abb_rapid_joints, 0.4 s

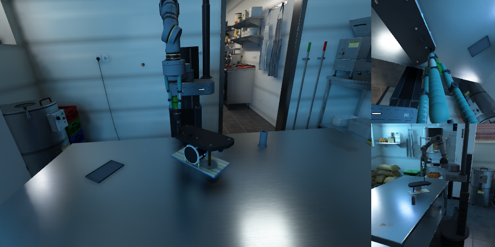R joints 24 -26 9 123 -15 57 -75, 480 -53 285, -1 0 -100, 89 -46 0, 35. Torso joints 813. Base. Camera 1292 -33 512, -93 2 -37, 4 100 -5
MoveAbsJ [23.9,-26.1,8.9,122.6,-15.2,56.8,-75.3], vmax, fine, tool0;
g_MoveTo 35.4;
Set_torso [813.1];
Set_base [0.0,0.0,0.0];

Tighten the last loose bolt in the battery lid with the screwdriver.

MoveAbsJ [23.9,-26.1,10.0,123.1,-14.5,55.1,-74.9], vmax, fine, tool0;
g_MoveTo 0.0;
